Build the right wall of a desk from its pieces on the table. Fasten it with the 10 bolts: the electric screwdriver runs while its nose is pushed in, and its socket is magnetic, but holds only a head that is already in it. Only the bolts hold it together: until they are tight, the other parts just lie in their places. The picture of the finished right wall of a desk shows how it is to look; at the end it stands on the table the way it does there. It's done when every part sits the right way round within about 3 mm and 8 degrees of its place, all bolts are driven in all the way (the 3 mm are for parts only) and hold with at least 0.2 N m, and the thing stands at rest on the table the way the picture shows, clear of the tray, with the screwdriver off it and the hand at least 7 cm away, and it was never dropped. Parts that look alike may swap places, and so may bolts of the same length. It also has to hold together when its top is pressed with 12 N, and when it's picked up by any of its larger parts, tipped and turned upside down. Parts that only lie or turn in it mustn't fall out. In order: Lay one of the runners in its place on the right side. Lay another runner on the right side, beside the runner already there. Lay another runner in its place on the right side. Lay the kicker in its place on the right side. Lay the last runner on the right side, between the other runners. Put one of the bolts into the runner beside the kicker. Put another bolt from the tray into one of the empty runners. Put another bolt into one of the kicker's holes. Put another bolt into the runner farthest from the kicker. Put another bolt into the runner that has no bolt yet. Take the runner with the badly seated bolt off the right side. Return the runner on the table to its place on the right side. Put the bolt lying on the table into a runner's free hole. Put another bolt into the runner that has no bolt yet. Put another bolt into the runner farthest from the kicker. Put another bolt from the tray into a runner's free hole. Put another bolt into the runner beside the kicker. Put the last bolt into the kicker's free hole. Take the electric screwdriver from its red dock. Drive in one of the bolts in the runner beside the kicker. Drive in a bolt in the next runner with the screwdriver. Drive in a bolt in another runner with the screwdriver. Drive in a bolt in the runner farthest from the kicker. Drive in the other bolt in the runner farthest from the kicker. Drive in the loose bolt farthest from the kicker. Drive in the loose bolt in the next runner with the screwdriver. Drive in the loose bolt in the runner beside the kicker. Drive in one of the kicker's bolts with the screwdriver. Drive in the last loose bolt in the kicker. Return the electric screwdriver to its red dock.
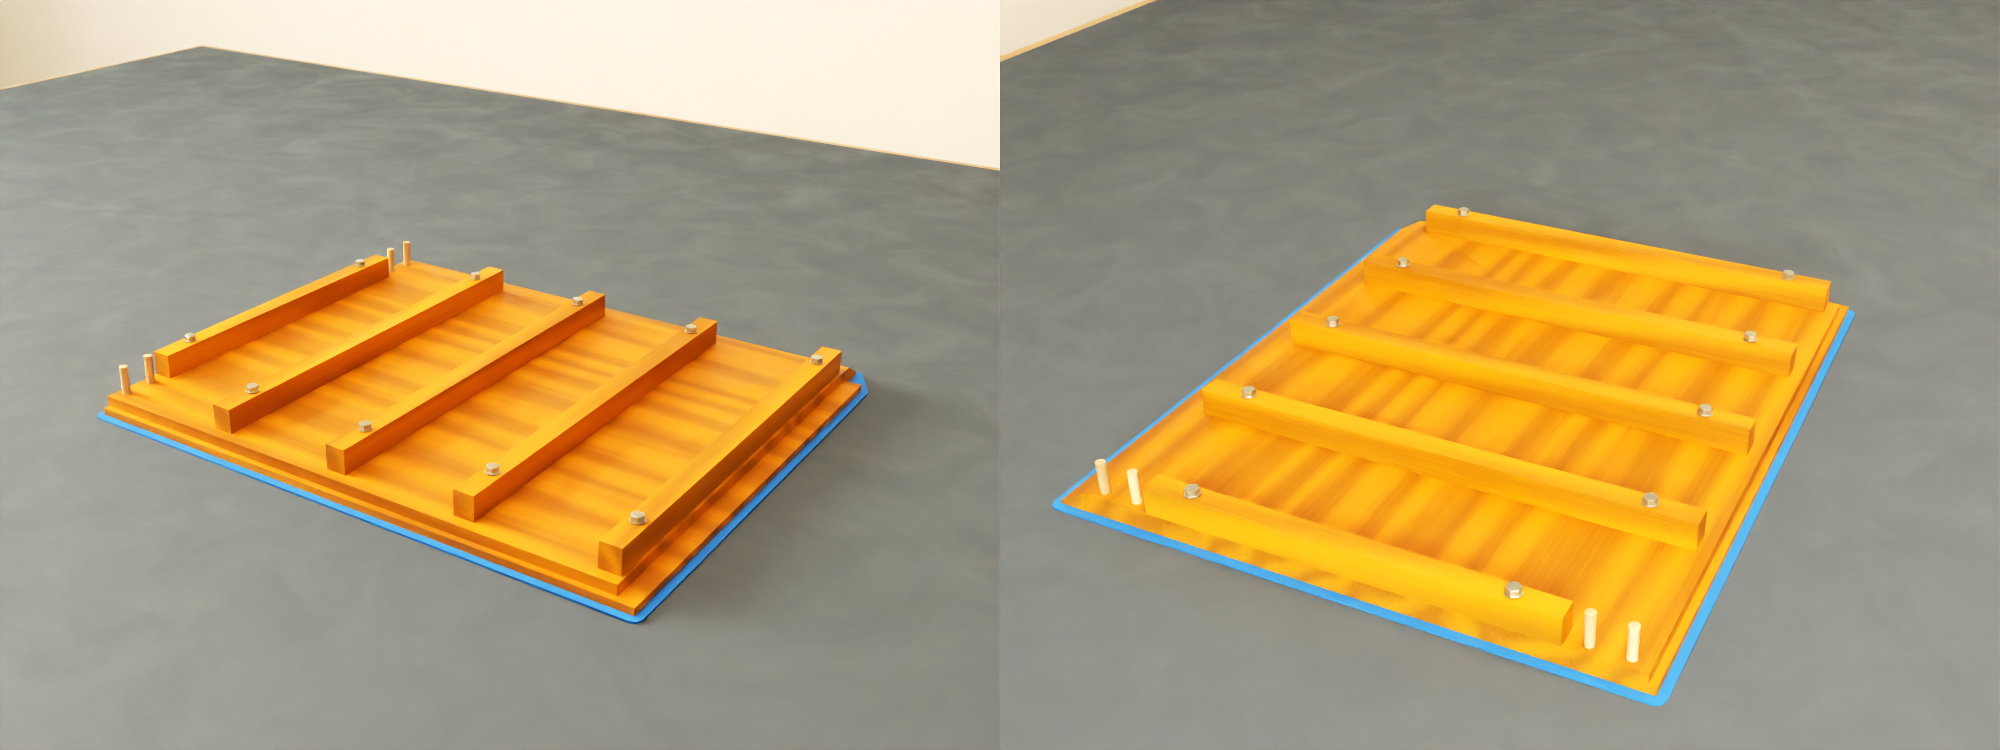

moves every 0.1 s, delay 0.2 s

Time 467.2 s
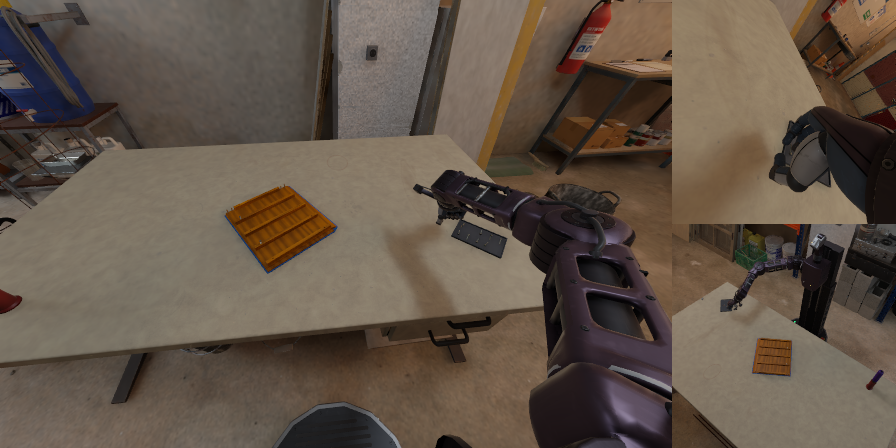C546 R589629375499600496579503561007t515526590i515553591m505537562r492534555l482533550e588564298 E495545

R524499494507516503500
R524499494508516502500
R525499495508517502500
R525500495508516501500
R526501495508516501500
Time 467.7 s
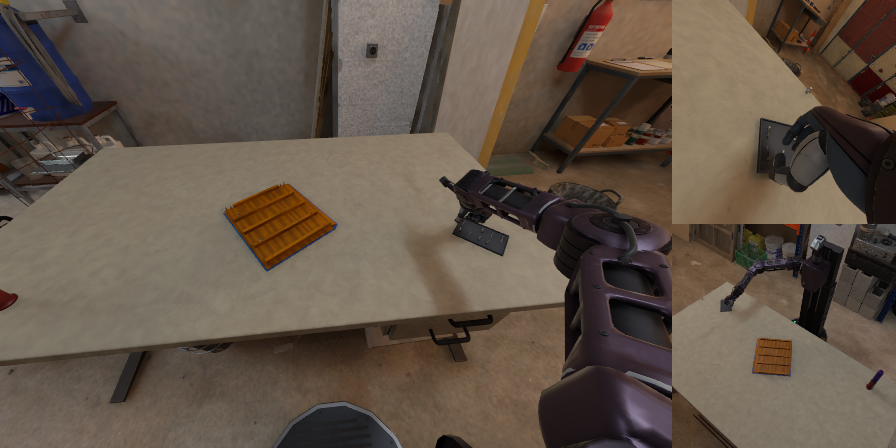C545 R605626373494599513595502531007t515526590i515553591m505537562r492534555l482533550e592563294 E495545

R525502495508516501500
R524502495508515500500
R520505495506513499500
R514509496505510499500
R509512497504507500500e501509501
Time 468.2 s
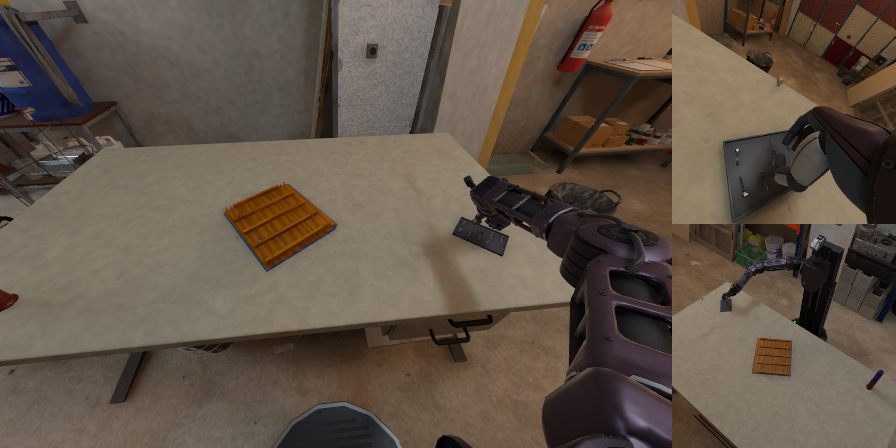C545 R617627371498596527600500506007t515526590i515553591m505537562r492534555l482533550e594565292 E495545

R505513497
R502512498
R500509498500501499500
R499506498
hold
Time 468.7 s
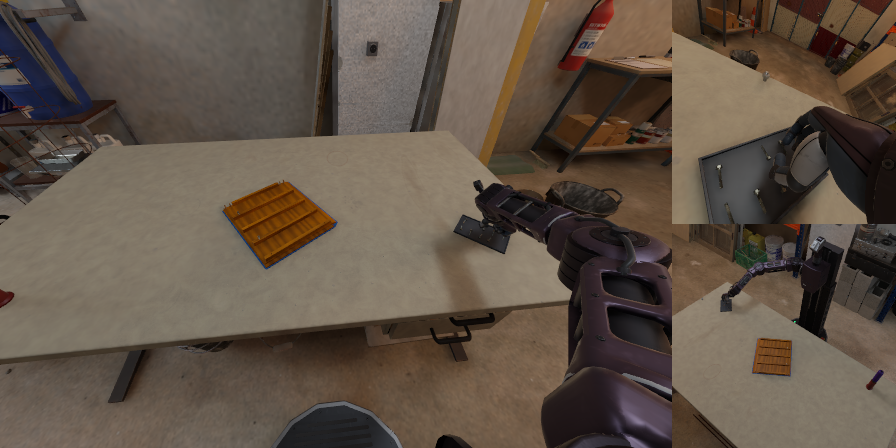C546 R621632370501595531600500497007t515526590i515553591m505537562r492534555l482533550e592567293 E495545

hold
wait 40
R499500500
R498501501500499500500
R498502502
R499501503
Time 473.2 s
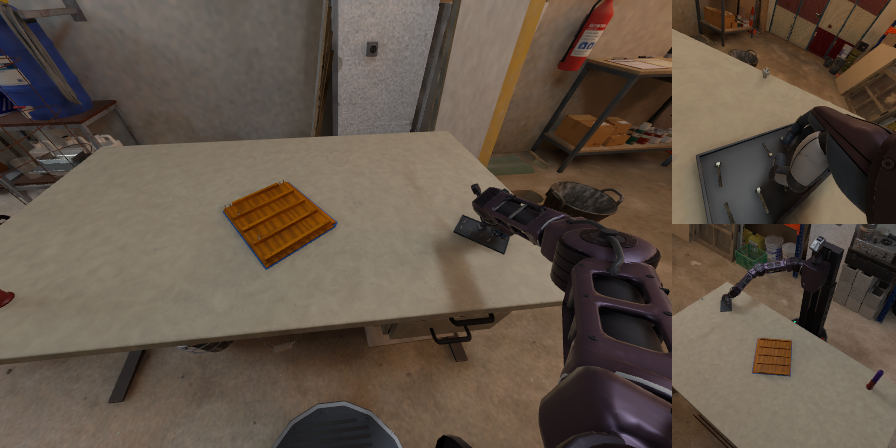C546 R621633371501595531600500497007t515526590i515553591m505537562r492534555l482533550e592568293 E495545

R499500503
R498501503501499500500
R498502503
R499502503
R499502502
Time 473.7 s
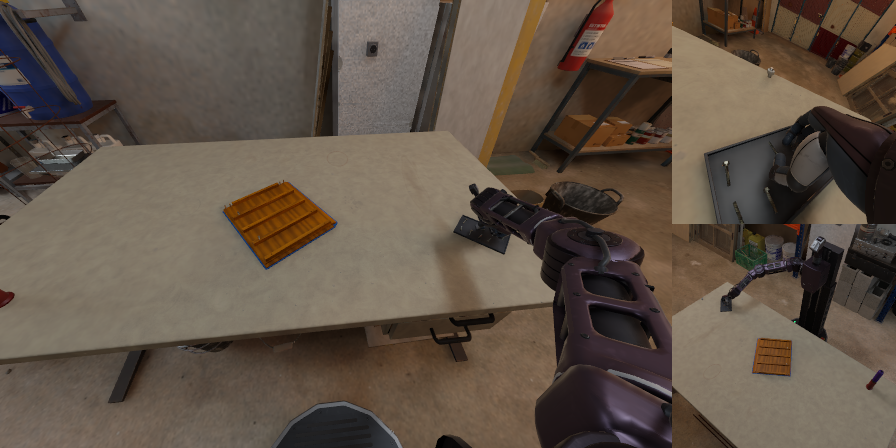C545 R621635373501595531600500498007t515526590i515553591m505537562r492534555l482533550e589569295 E495545

R499502501
R499502500500499500500
R499502500
R499502500
hold
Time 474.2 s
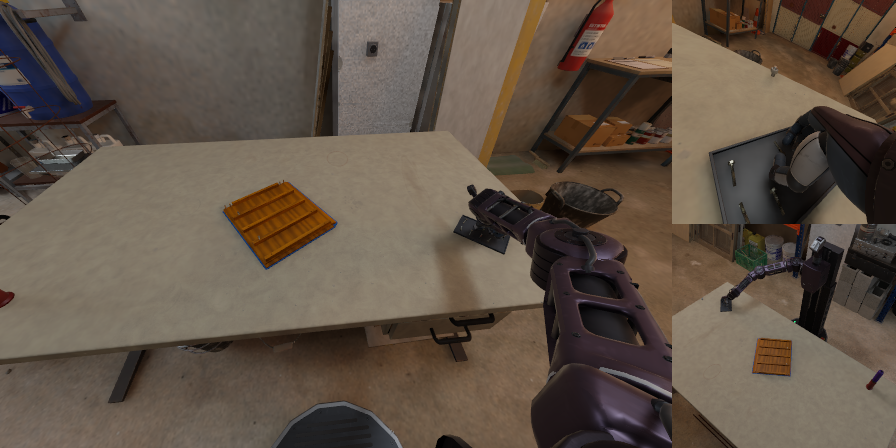C546 R621636374500595531600500499007t515526590i515553591m505537562r492534555l482533550e587571296 E495545

R499499499
hold
hold
hold
hold
R500499499
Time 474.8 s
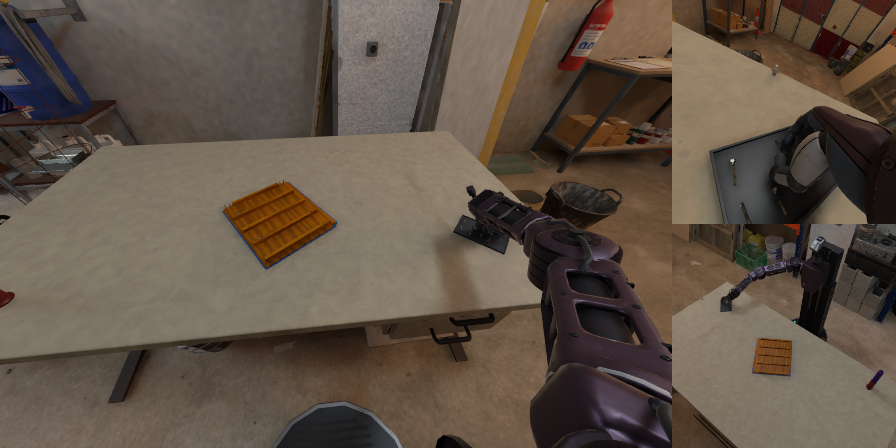C546 R621637374500595531600500499007t515526590i515553591m505537562r492534555l482533550e587571296 E495545

R500500499
hold
R499500499
R500501499
hold
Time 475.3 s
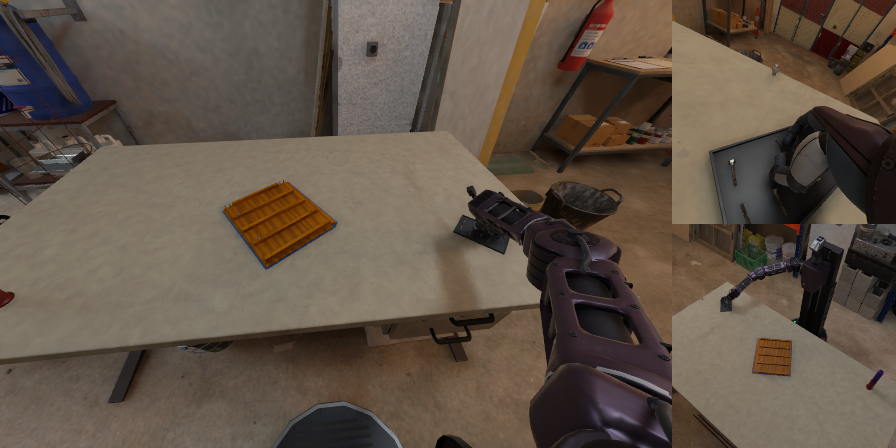C545 R621637374500595531600500499007t515526590i515553591m505537562r492534555l482533550e587571297 E495545

R499501499t500503499i500497499m500500499
Rt500505498i501495498m500500497r500500498l501500498
hold
Rm500500497r500500498
Rt500502500m500500497r500500498l500500498
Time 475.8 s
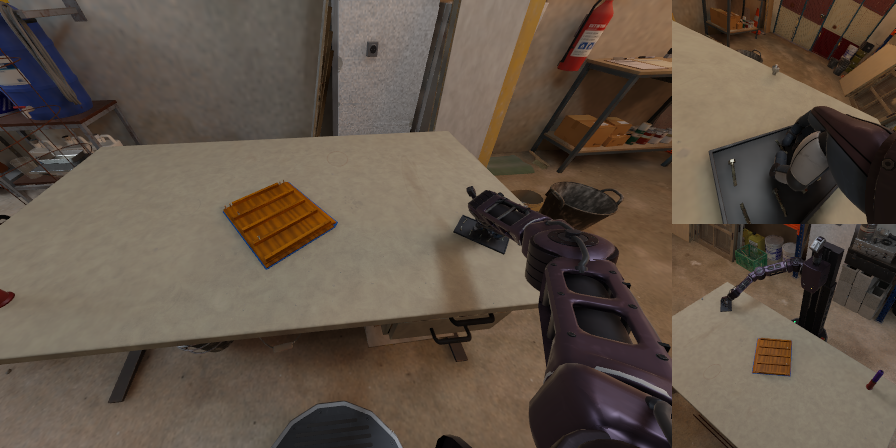C545 R621638374500595531600500499001t515530588i516549590m505537560r492534554l482533548e587572297 E495545

Ri500499500r500500498
R499500499t500502500m500500497r500500498l500500498
Rt500502500i500498500r500500498l500500498
Rt500502500m500500498r500500498
Rt500502500i500498500m500500498r500500498l500501498
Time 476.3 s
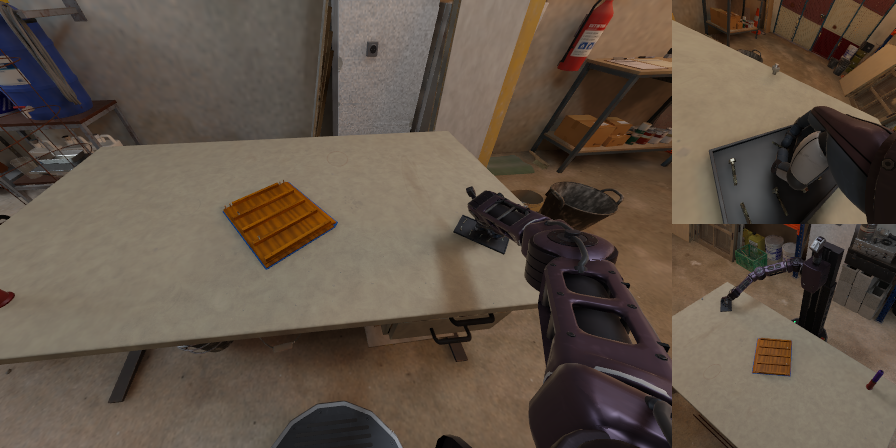C545 R621638374500595531600500499000t515532588i516547589m506537556r492534551l482533546e587572297 E495545

Rm500500498r500500498
Ri500499501m500501498
Rt499501501m500501500r499501499
Rm500500501
Rt500502500i500499500
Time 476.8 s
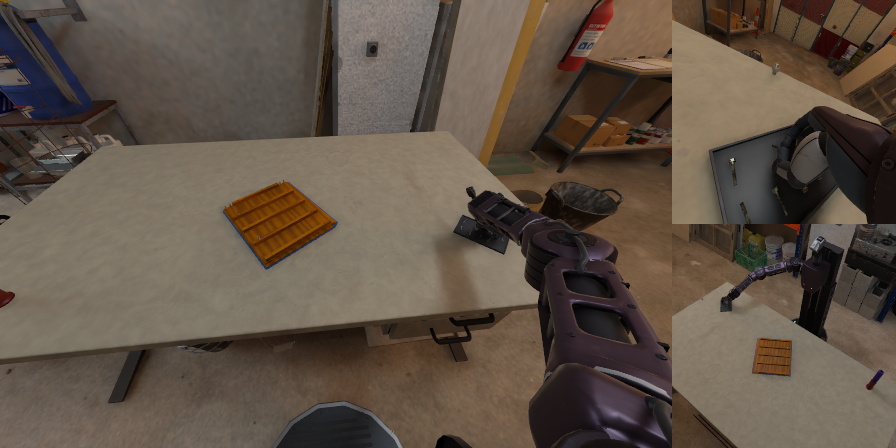C545 R621638374500595531600500499000t516533588i516545590m506538553r492534548l482534544e587572297 E495545

R500501499i500498500r500501501l500500501
hold
R500500499
R500498499
R500495498
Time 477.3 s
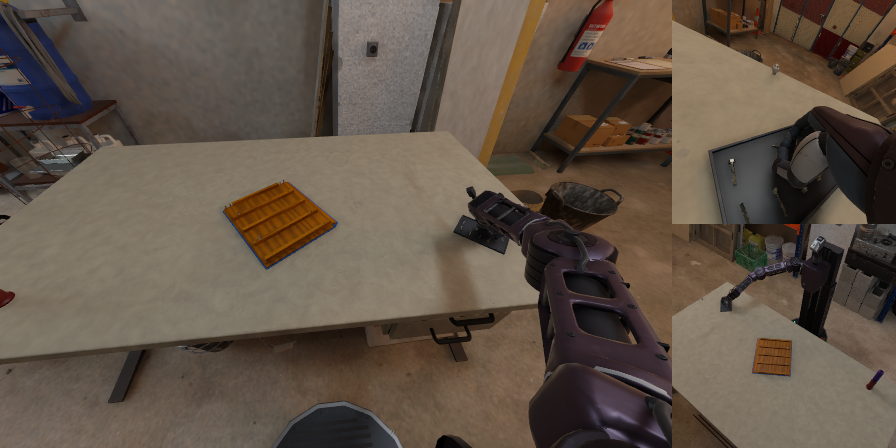C545 R621637374500595531600500499000t515534589i516545590m506537554r492536549l482534545e587572297 E495545

R500492498
R499490499
R499489500m500500501
R499491500
Rr500499500
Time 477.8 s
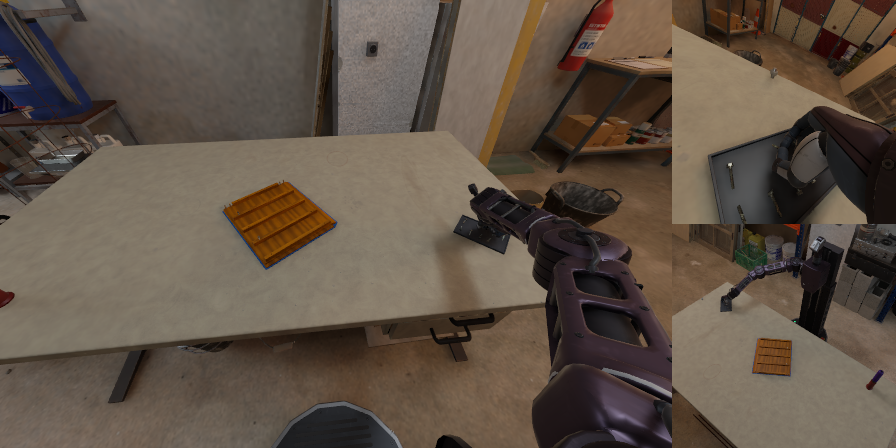C546 R621634374500595531600500499000t515534589i516545591m506537555r492536549l482534545e589570296 E495545

hold
hold
Rm500500501
hold
Rr500500501
hold
hold
Rl500500501
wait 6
Rt499502500
hold
hold
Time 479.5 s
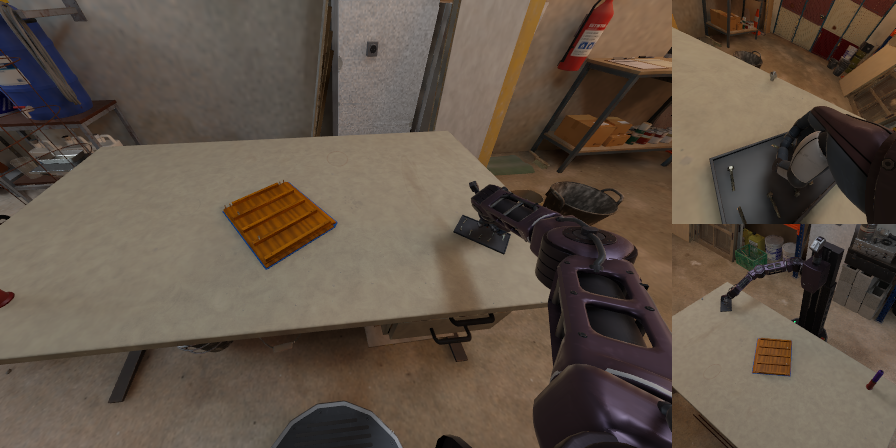C546 R621633374500595531600500499000t515534589i516545591m506537556r492535550l482534546e589569296 E495545

hold
Ri501497499
hold
Rt501502499
hold
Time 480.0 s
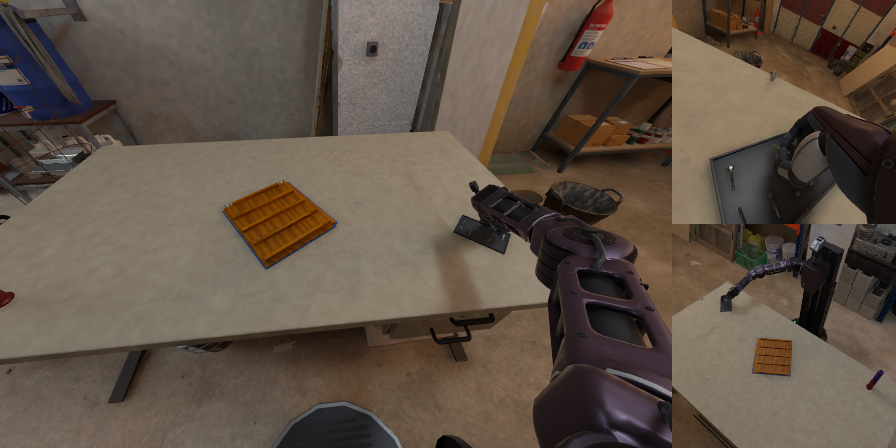C546 R621633374500595531600500499000t515534590i516545591m506537556r492535550l482534546e589569296 E495545

hold
hold
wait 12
Rt501502499
R499497499
R499493499
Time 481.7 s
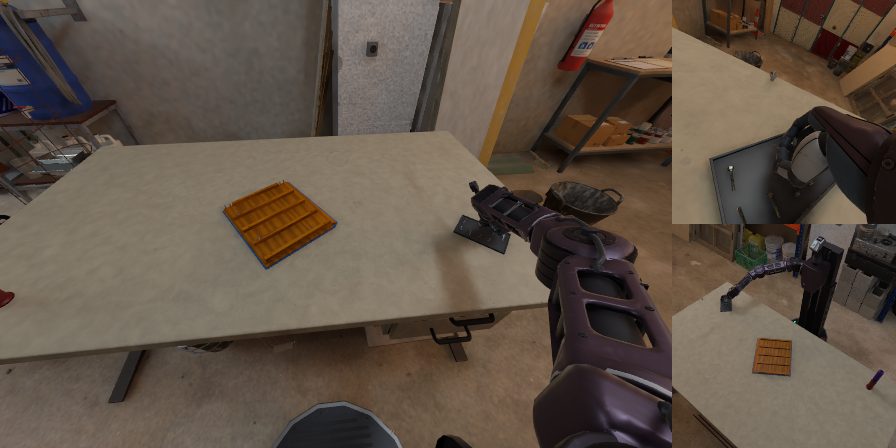C546 R621633374500595531600500499000t515534590i516545591m506537556r492535550l482534546e589569296 E495545

R499488499
R498483499499499500500
R496481499497497500500
R493480498494494499500
R489482498492490499500
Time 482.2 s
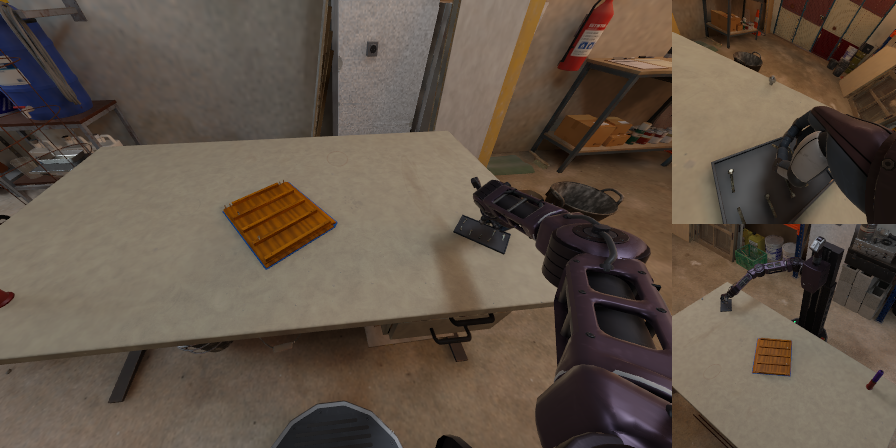C546 R621628374500595530600500500000t515534590i516545591m506537556r492535550l482534546e591566295 E495545

R485486497490488499500
R484490497488487498500
R485493498488486497500
R486494499488485496500
R489495500488485496500
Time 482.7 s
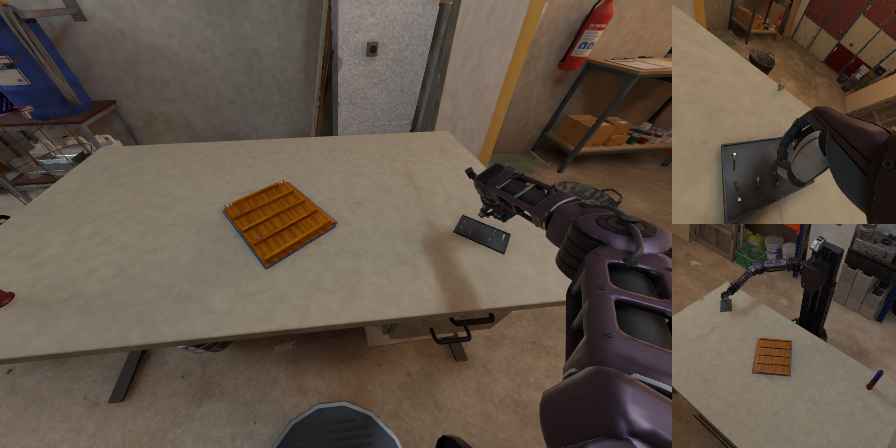C545 R614621373498599513598499521000t515534590i516545591m506537556r492535550l482534546e591561295 E495545

R491495502489485495500
R492495503490486495500
R493496504490486494500
R494497503490485493500e490496508
R493497503491485492500
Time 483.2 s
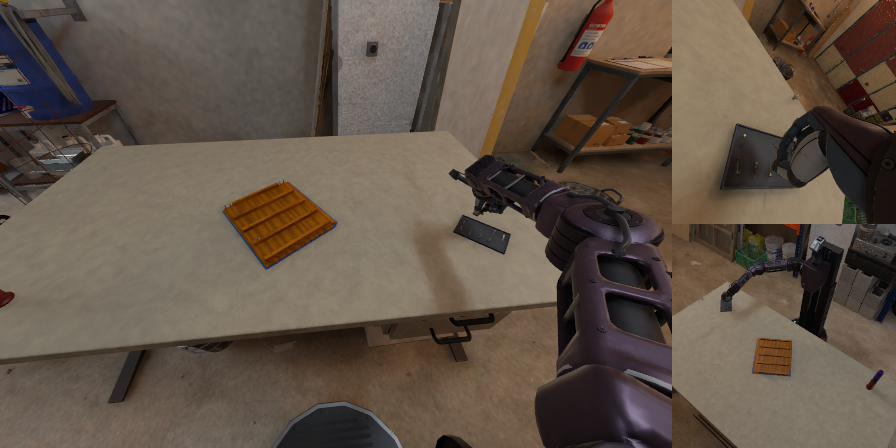C546 R609618373508599490587498549000t515534590i516545591m506537556r492535550l482534546e587560299 E495545

R493496504492486492500
R493497504492486492500
R494497503493488493500
R495497502495491494500
R497498501497493496500
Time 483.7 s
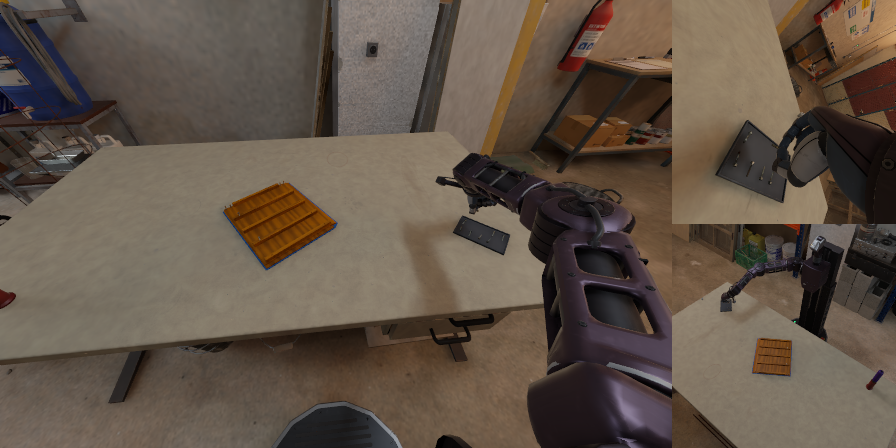C546 R607618375524595479572497569000t515534590i516545591m506537556r492535550l482534546e583560301 E495545

R498499500498496498500
hold
hold
R499499499
hold
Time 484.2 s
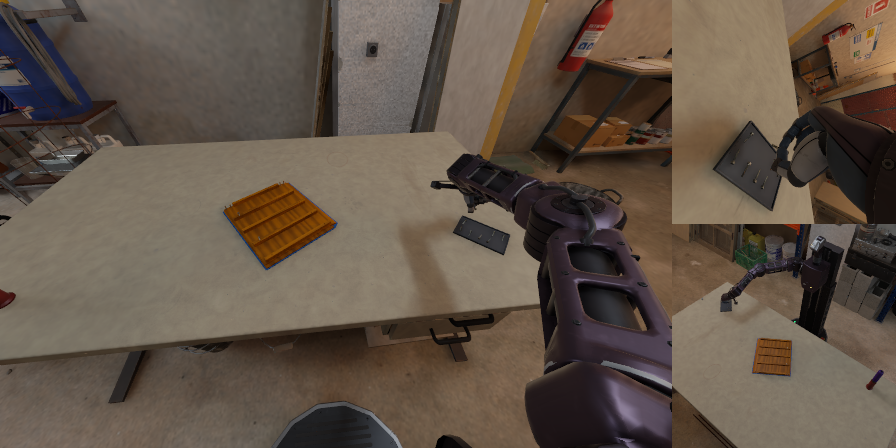C546 R606618376531592477566497575000t515534590i516545591m506537556r492535550l482534546e582560302 E495545

hold
B501500505
B503501515
B505502526
B507503537
R498499500500500499500 B509504547
B511505557
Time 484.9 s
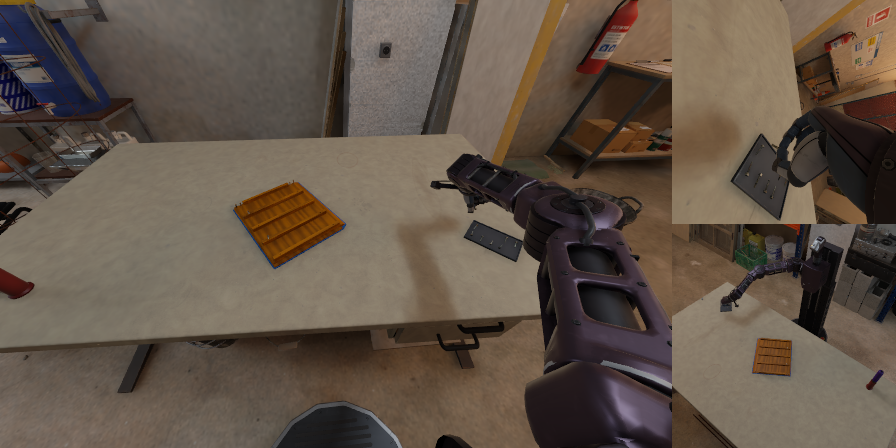C545 R606618376531592477566497575000t515534590i516545591m506537556r492535550l482534546e582560302 E495545

B512505564
B513506571
B514507574
B515507577
B515507579
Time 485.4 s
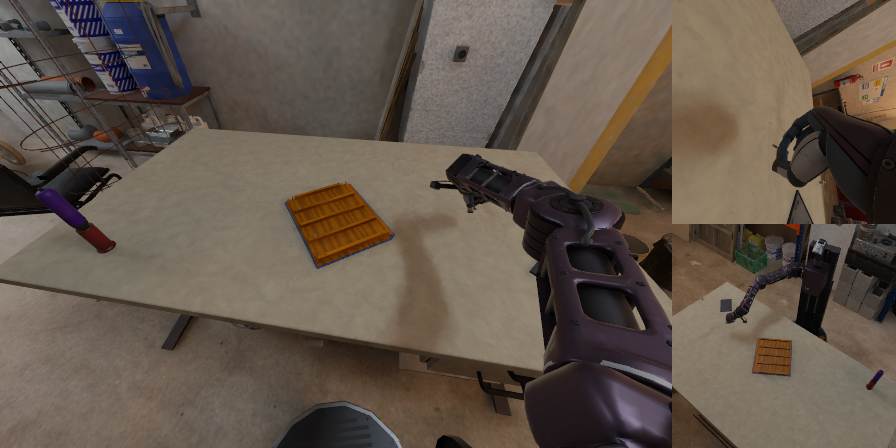C546 R606618376531592477566496575000t515534590i516545591m506537556r492535550l482534546e582560302 E495545

B515506579
B514506576
B513506571
B513506565
B512505559
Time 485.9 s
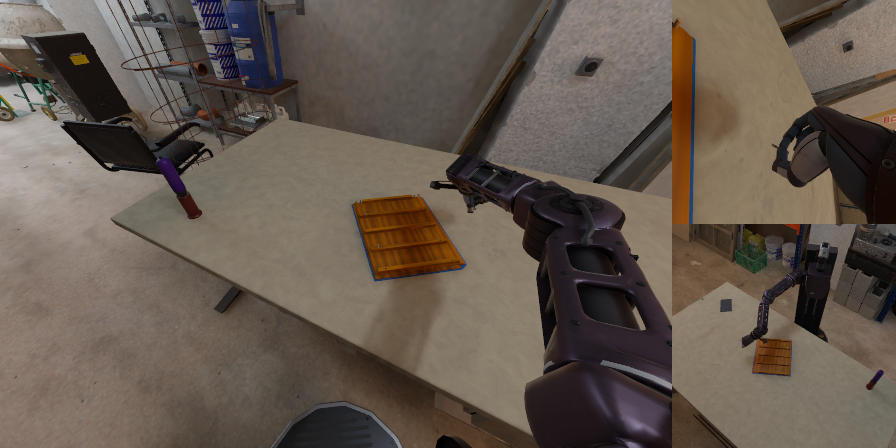C546 R606618376531592477566497575000t515534590i517545591m506537556r492535550l482534546e582560302 E495545

Ri500498499 B510504551
B507503540
B505502530
B504502519
B502501508
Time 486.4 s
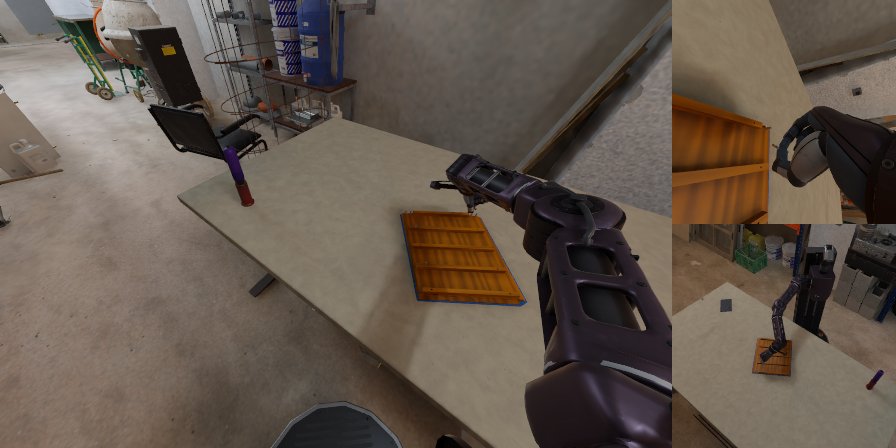C546 R606617376531592477566496575000t515534590i516545591m506537556r492535550l482534546e582560302 E495545

hold
hold
hold
hold
hold
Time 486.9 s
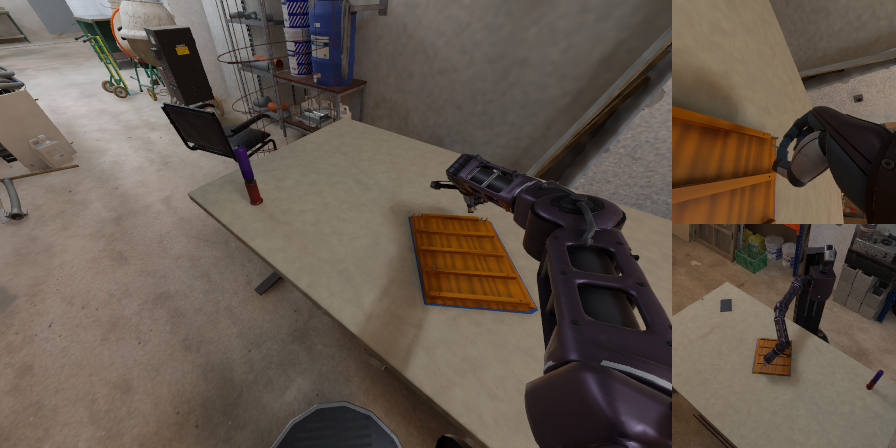C545 R606617376531592477566496575000t515534590i516545591m506537556r492535550l482534546e582560302 E495545

hold
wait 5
R499499499499499499500
R498499499498497498500
R496499499497495496500
R495498500496492495500
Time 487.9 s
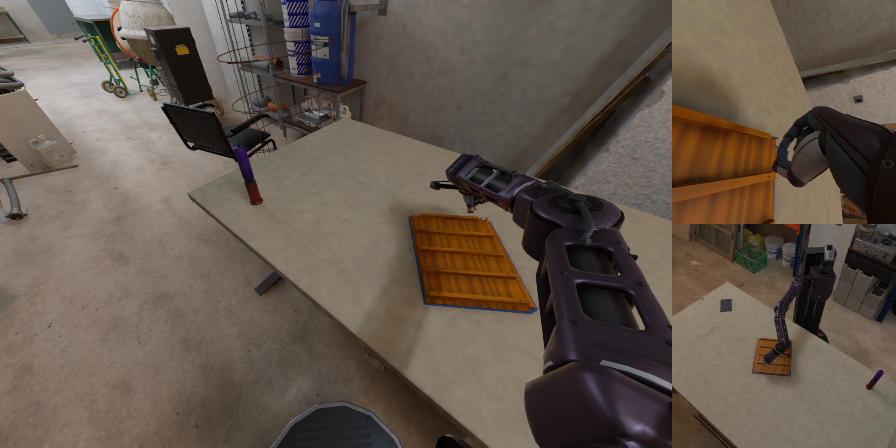C546 R606618376533591476564497577000t515534590i516545591m506537556r492535550l482534546e582560302 E495545

R493498501495490493500
R491498501494488491500
R490498501493487490500
R490498501494487490500
R489499501495487489500
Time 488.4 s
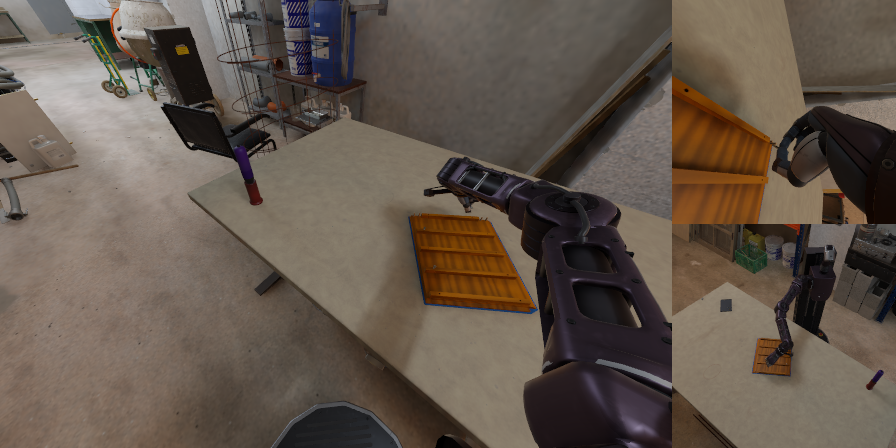C546 R603617377552582476545498589000t515534590i516545591m506537556r492535550l482534546e581559303 E495545

R489500502495487489500
R486501504495487489500
R484501504496487489500
R482501506496487488500
R481501508497487488500
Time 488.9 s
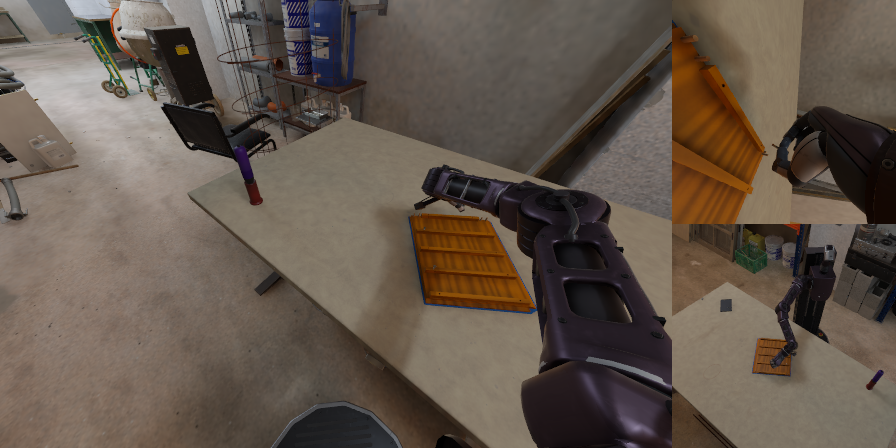C546 R597617379571568483524499597000t515534590i516545591m506537556r492535550l482534546e579559304 E495545

R480503509498487488500e486502507
R479505507498487488500
R478506507499487488500
R480506506499488489500
R484505506500490490500
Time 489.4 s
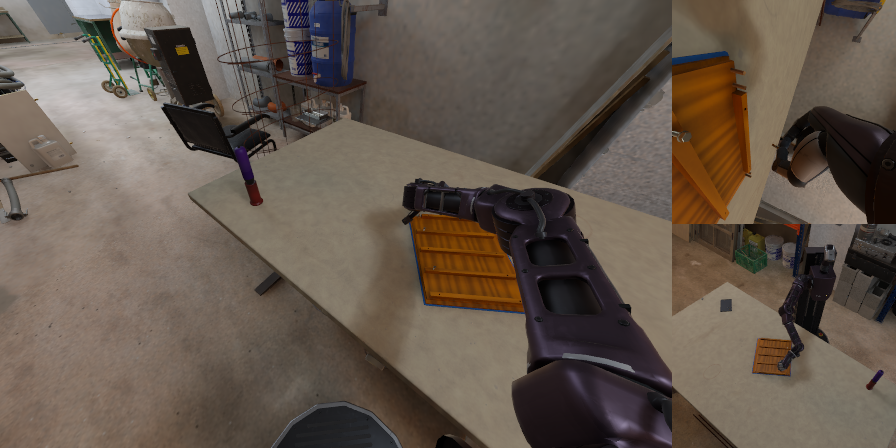C546 R587619385587550500500501600000t516534590i516545591m506537556r492535550l482534546e572562307 E495545

R486505505500492492500t501503499
R491504503500494495500
R495502502
R498501500501499499500
hold
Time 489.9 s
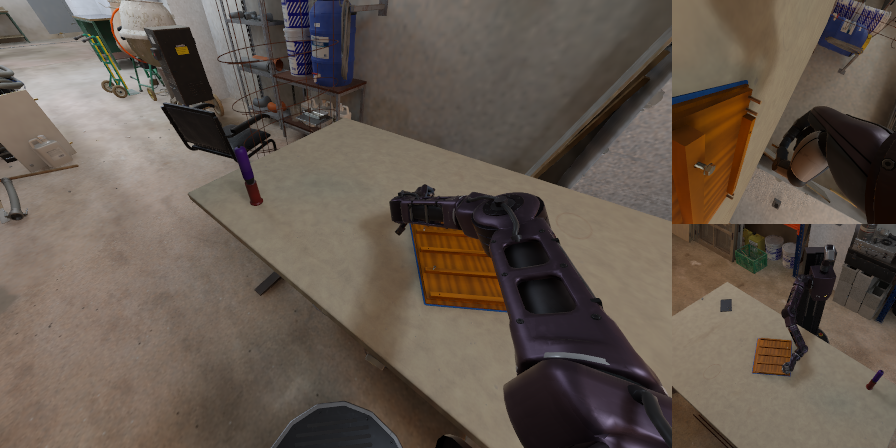C546 R582621388591539511487502599000t516534590i516545591m506537556r492535550l482534546e568565308 E495545

hold
hold
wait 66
R499500499499500499500
R499503499498500497500
R499505499498500495500
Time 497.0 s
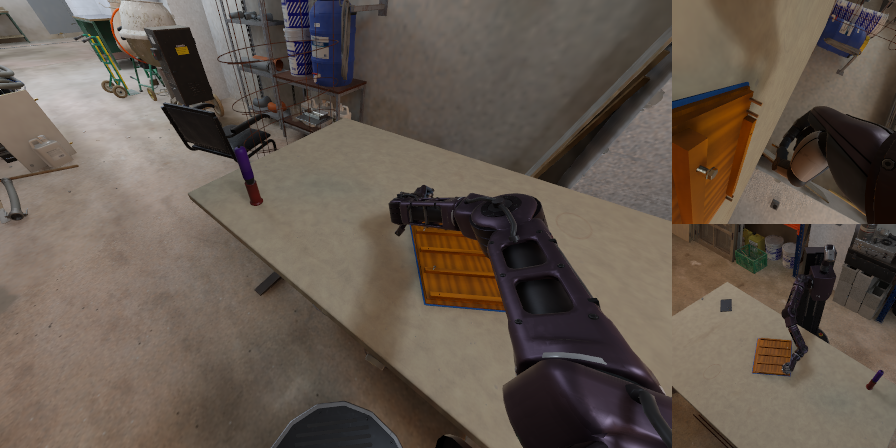C546 R581622388592538511487502599000t516534590i516545591m506537556r492535550l482534546e568565309 E495545

R499504499498500495500
R499501499
R499500499499500499500
hold
hold
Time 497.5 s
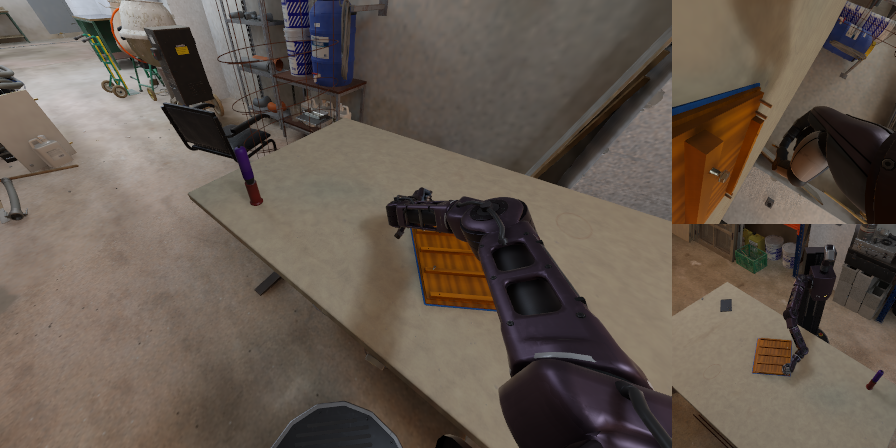C546 R581623388594533510487506599000t516534590i516545591m506537556r492535550l482534546e565567309 E495545

hold
Re506508497
hold
hold
hold
hold
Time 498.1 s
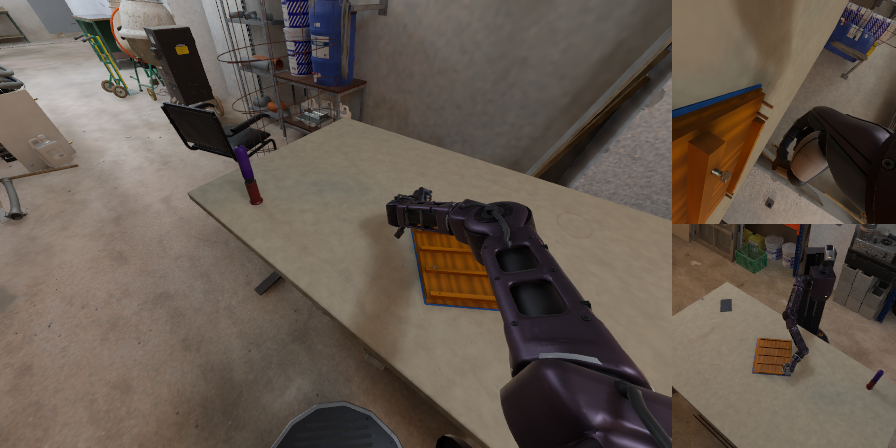C546 R581623388594533510487506599000t516534590i516545591m506537556r492535550l482534546e567569308 E495545

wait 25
Rt500503498
hold
hold
hold
hold
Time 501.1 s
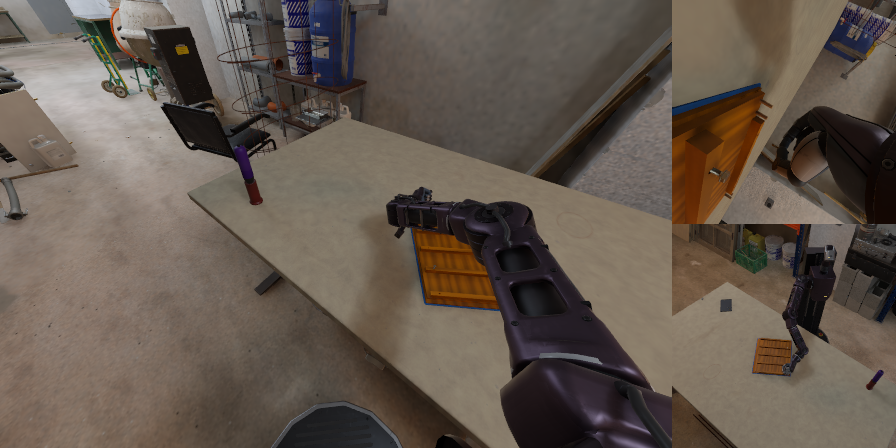C546 R581623388594533510487506599000t516534590i516545591m506537556r492535550l482534546e567569308 E495545

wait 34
R499500499t499502499
R499503499
R499507499
R499509499
R499508499
R499505499
R499503499
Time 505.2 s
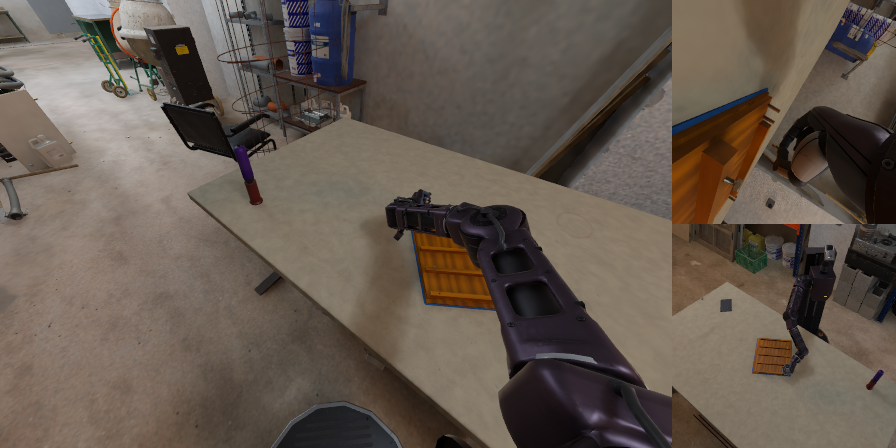C546 R581627388594533510487506599000t515534590i516545591m506537556r492535550l482534546e565572308 E495545

hold
hold
hold
hold
Re506512494
hold
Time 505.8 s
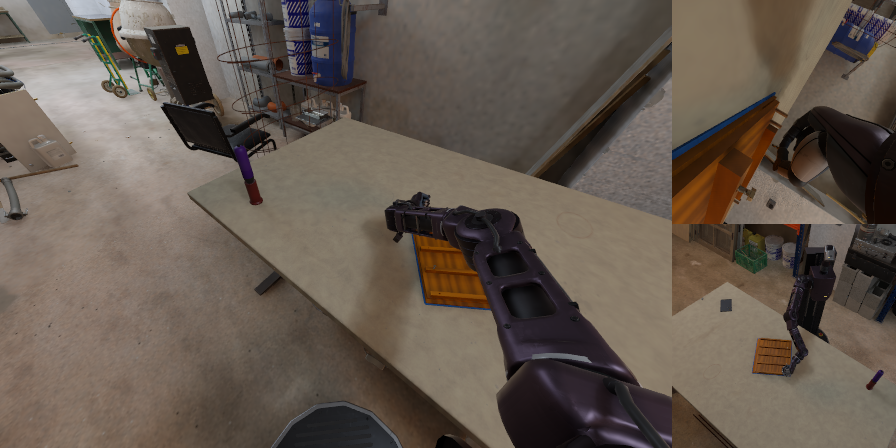C546 R581627388594533510487506599000t515534590i516545591m506537556r492535550l482534546e564572308 E495545

hold
hold
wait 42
R499500499
hold
R499500500
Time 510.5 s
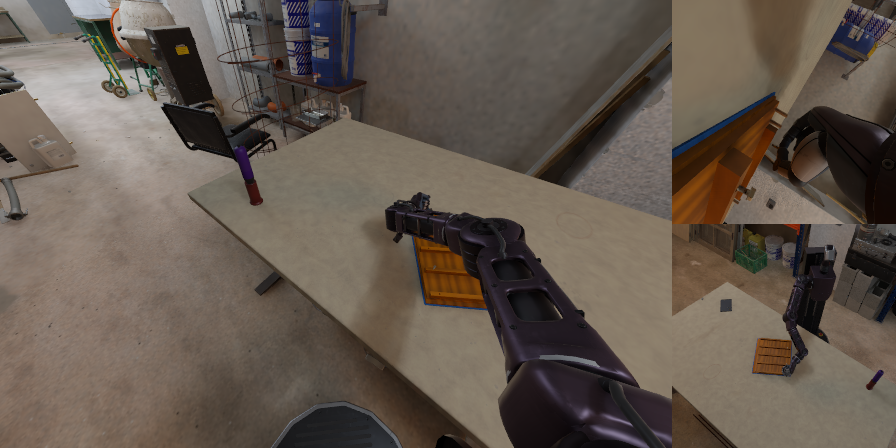C546 R581628388594533510487506599000t515534590i516545591m506537556r492535550l482534546e566576307 E495545

hold
R499500499
hold
R499501499t500501500i500499500
Rt500499500i500501500
Rt500496500i500503500
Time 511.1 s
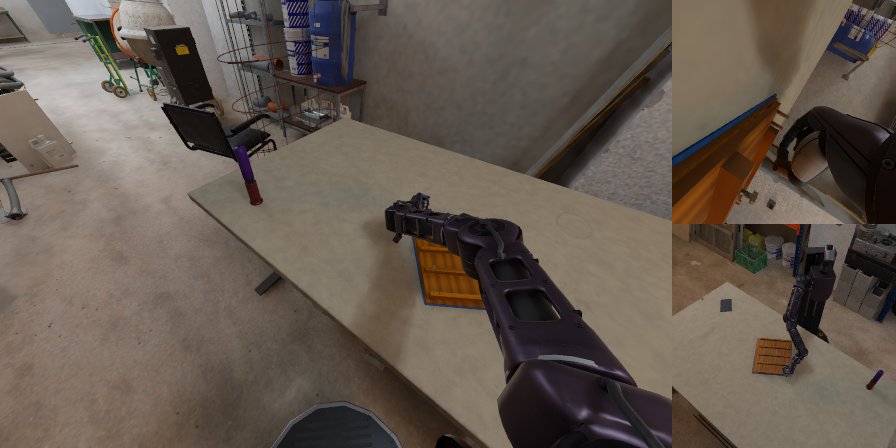C546 R581629388594533510487506599000t515534590i516545591m506537556r492535550l482534546e565576307 E495545

Rt500494500i500506500
Rt500494500i499507500m500500503r500499502l500499502
Rm500500504r500499504l500499503
Rt500497500m500500505
Rr500500503l501499502
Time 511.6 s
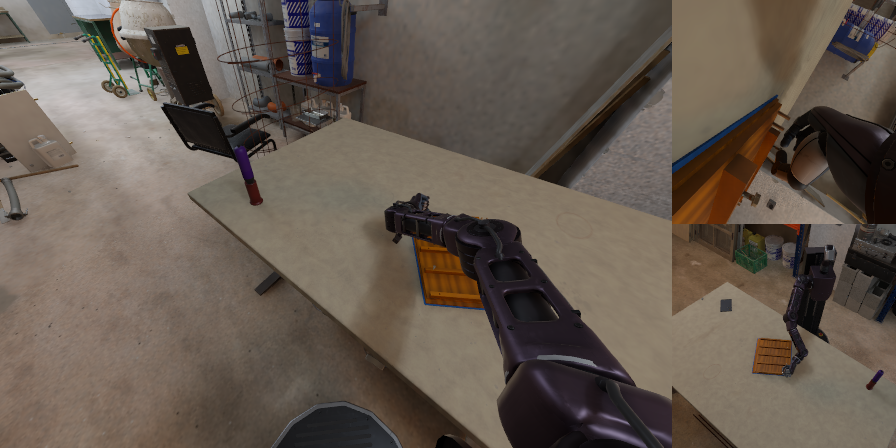C546 R581629388594533510487506599003t515529590i516551592m506537558r492534551l482534547e565577307 E495545

Rl501500502
hold
Rm500500501l500500501
hold
Re507527488
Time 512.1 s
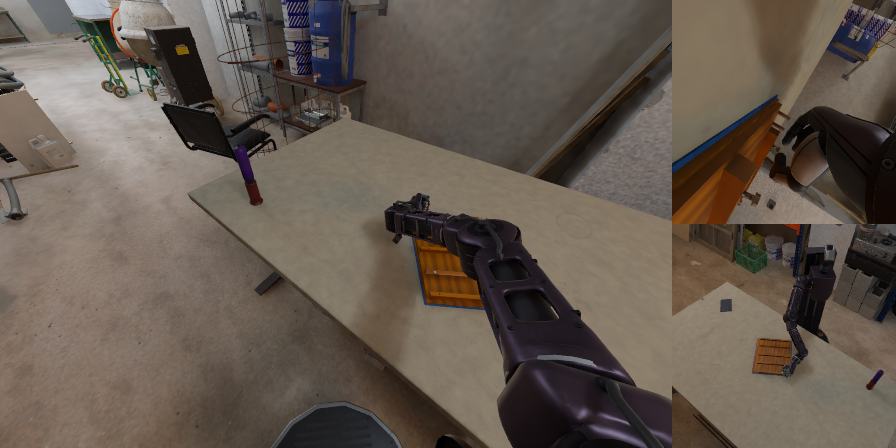C546 R581629388594533510487506599006t515526590i515553592m506537562r492534555l483533550e565577307 E495545

hold
hold
hold
hold
hold
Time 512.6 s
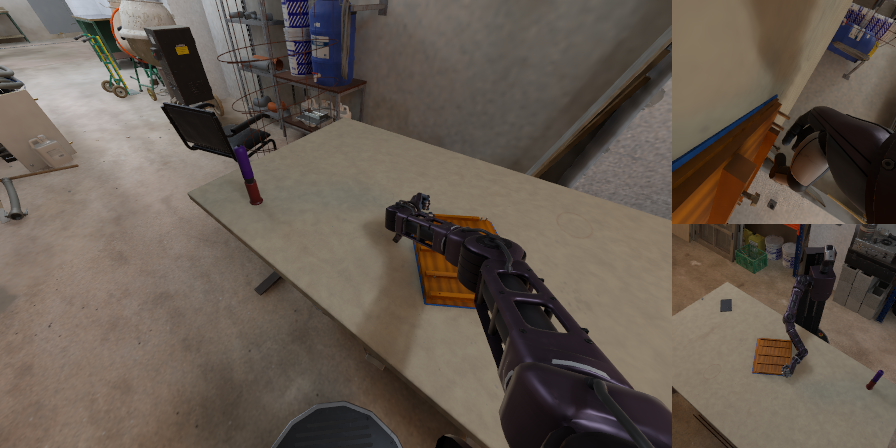C546 R581629388594533510487506599006t515526590i515553592m506537562r492534555l482533550e567583304 E495545

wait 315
R499497499
R499494499
R499489498500500501500
R499486498500499502500
R499485497500498504500
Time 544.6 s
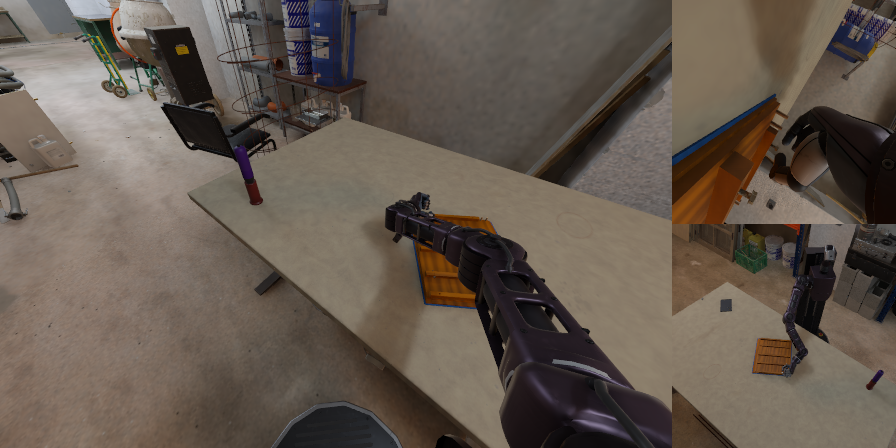C546 R581627388594533510487506599006t515526590i515553592m506537562r492534555l482533550e568582304 E495545

R498485495499497507500
R497488493498495510500
R497492493498494513500
R497494492497494515500
R497495491497493515500
